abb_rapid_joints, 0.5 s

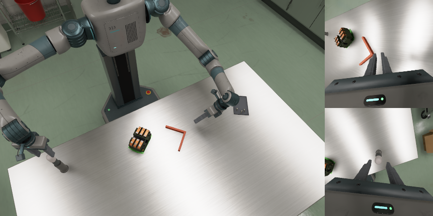R joints 74 83 -72 99 -91 92 46, 488 -600 245, -1 1 -100, -50 -87 0, 56. L joints 43 29 -33 75 79 -101 38, 621 205 82, -22 -53 -82, -24 84 -48, 17. Torso joints 753. Base. Camera 1089 -296 1293, -46 25 -85, 48 88 0
T_ROB_R: MoveAbsJ [73.8,83.1,-72.2,99.3,-91.5,92.0,45.9], vmax, fine, tool0;
T_ROB_R: g_MoveTo 56.4;
T_ROB_L: MoveAbsJ [43.5,29.5,-33.0,75.0,79.5,-101.3,37.7], vmax, fine, tool0;
T_ROB_L: g_MoveTo 16.6;
Set_torso [753.0];
Set_base [0.0,0.0,0.0];

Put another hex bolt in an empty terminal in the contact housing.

T_ROB_R: MoveAbsJ [73.8,83.1,-72.2,99.2,-91.5,91.9,45.8], vmax, fine, tool0;
T_ROB_L: MoveAbsJ [44.5,39.5,-36.4,76.1,72.5,-99.9,10.5], vmax, fine, tool0;
